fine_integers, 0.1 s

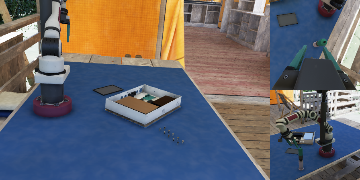R -36 404 248, 6 -43 -90, -92 -37 12, 60. Camera 283 -1167 557, 7 93 -35, 100 -5 8
-3629,40357,24840,23215,-15197,4144,5971

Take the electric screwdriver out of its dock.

-7346,39691,22464,23883,-15327,5451,5971
